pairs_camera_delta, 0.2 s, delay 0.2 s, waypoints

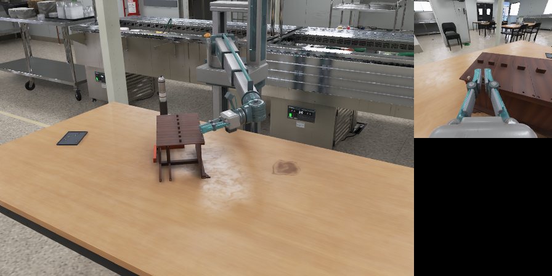R -10 -35 1525, -89 31 -34, -44 -36 82, 6. Base. Camera 763, -3 -92 -40

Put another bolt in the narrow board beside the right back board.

position x=-1 y=+4 z=+1 rotation rx=+0.8 ry=-0.2 rz=+0.6 grip=-6 | base forward=+0 left=+0 turn_left=+0.0
